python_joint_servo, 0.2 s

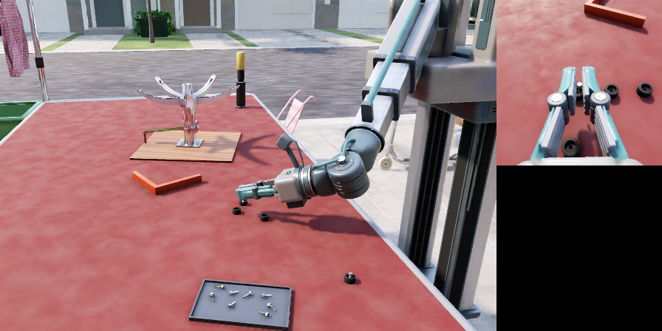R joints -48 62 92 93 -78 -74 -67, 615 307 53, 80 -51 -31, -53 -85 1, 6. Torso joints 694. Base. Camera 783 1169 456, -19 -91 -36, -98 20 0
arm.servo_j([-0.838, 1.088, 0.092, 0.093, -1.355, -1.283, -1.163])
arm.gripper.move(0.006)
torso.move(0.694)
base.move(0.000, 0.000, 0.000)

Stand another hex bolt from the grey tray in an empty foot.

arm.servo_j([-0.826, 1.051, 0.097, 0.098, -1.451, -1.273, -1.098])
arm.gripper.move(0.000)
